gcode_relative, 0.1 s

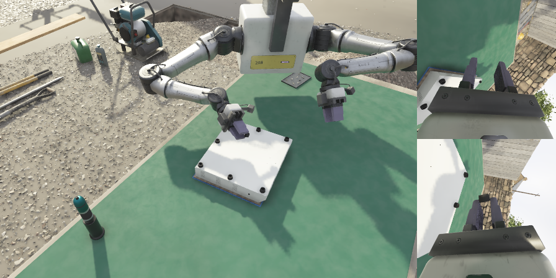R 564 -205 178, 89 41 -19, 5 34 94, 18. L 510 141 190, 69 11 -71, 69 17 70, 36. Base. Camera 1295 -343 878, -71 2 -70, 4 100 -1

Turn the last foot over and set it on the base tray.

T1 G91 G1 X-10.4 Y12.2 Z5.3 A2.9 B-0.5 C0.7 S0.0
T2 G91 G1 X0.9 Y-7.1 Z1.1 A0.1 B-1.5 C-3.5 S36.4
